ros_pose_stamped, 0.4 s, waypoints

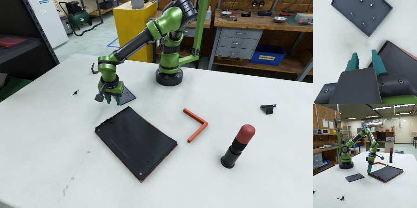R 117 -379 72, -25 -3 -97, 53 83 -16, 35. Camera 678 -441 542, -65 33 -69, 47 88 -2
pose: {position: {x: 0.1174, y: -0.3792, z: 0.0717}, orientation: {x: -0.287, y: -0.949, z: 0.050, w: 0.117}}
gripper: {position: 0.0351}

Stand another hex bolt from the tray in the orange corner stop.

pose: {position: {x: 0.0763, y: -0.3413, z: 0.0654}, orientation: {x: -0.507, y: -0.859, z: 0.037, w: 0.059}}
gripper: {position: 0.0241}
